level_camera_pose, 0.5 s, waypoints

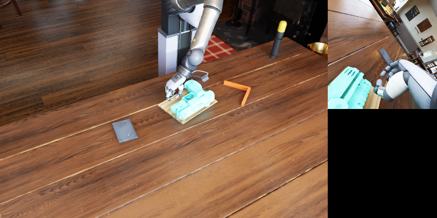R 48 799 954, -3 100 0, -85 -3 -52, 3, tips 15 28 91, 15 51 92, 5 37 62, -8 34 55. Base. Camera 884, 1 67 74, 100 -1 0
R512700489497600500415497448003t500500500i500500500m500500500r500500500 B500500500

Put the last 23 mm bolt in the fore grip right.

R510701489499600501400499507003m499500500
